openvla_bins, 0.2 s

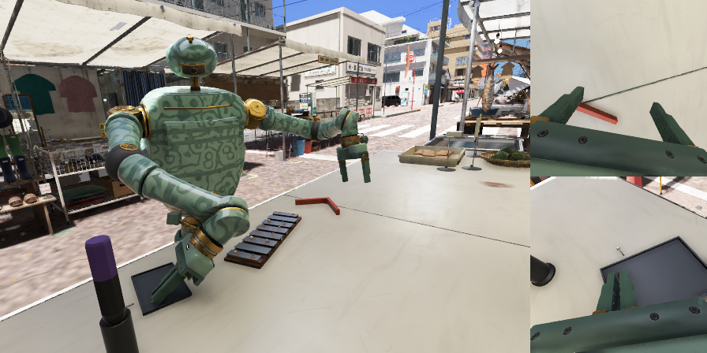R -213 237 550, -68 73 -11, -37 -21 90, 6. L 323 8 975, 17 98 8, 38 1 -93, 105. Base. Camera 374, -5 -97 -25

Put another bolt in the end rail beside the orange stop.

128 126 127 128 128 128 0 128 128 128 128 128 128 242 128 128 128
